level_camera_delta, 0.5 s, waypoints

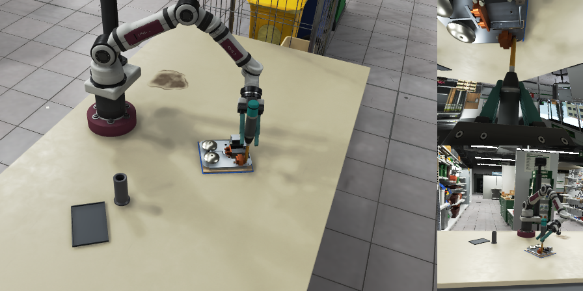R 160 936 1145, -2 57 -82, 100 0 -2, 33. Camera 1820, 4 64 77, 100 -7 0

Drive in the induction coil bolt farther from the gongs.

R499503500500500500467
